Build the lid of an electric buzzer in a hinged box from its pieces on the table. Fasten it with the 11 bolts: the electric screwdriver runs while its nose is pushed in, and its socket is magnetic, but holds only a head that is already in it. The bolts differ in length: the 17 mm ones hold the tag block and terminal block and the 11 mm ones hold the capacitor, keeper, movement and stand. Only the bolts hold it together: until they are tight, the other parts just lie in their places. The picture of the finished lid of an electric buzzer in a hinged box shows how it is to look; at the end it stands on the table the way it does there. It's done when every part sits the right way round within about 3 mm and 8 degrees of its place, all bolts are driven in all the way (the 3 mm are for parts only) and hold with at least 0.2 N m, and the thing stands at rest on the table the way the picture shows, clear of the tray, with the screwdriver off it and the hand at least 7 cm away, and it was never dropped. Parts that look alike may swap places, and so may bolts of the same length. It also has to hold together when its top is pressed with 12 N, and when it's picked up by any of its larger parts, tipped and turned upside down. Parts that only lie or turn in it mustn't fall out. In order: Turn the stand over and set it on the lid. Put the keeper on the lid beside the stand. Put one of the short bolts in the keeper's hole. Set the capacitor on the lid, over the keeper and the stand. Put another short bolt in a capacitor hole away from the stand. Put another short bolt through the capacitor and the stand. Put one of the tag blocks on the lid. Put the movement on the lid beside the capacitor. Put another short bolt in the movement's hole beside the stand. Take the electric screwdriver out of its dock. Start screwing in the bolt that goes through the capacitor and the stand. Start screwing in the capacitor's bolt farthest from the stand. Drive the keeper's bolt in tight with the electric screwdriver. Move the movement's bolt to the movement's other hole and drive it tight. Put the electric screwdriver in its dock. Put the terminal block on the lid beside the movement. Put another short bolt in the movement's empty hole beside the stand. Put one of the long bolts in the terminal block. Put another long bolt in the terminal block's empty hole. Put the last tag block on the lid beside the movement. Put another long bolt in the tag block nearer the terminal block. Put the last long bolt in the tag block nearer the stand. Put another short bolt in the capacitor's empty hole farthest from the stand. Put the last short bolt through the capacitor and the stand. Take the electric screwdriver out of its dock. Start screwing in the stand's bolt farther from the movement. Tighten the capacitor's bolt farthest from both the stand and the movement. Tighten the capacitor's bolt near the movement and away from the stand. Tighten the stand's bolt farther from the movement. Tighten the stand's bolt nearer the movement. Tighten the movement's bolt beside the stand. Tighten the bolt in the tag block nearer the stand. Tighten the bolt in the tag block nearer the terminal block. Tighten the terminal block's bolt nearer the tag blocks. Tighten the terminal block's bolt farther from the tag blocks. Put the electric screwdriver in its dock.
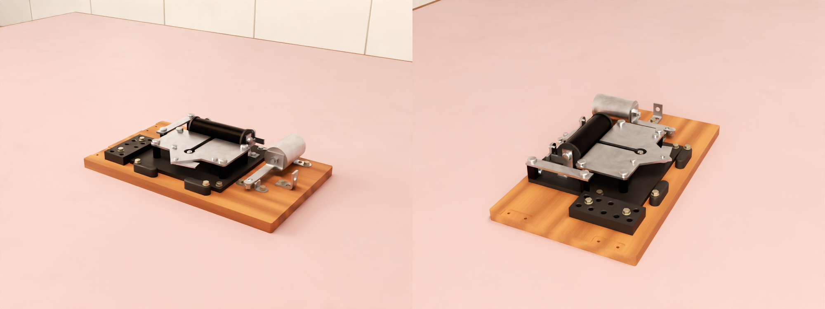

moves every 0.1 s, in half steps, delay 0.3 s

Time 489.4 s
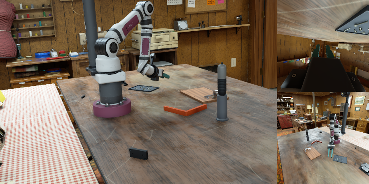C515 R531598700545537581413500549022

R429520515503482500500
R446520510503486500500
R466518508
R481514504500496500500
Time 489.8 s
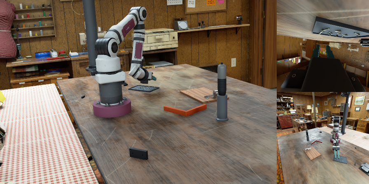C515 R513602707533535588406500535022

hold
hold
hold
hold
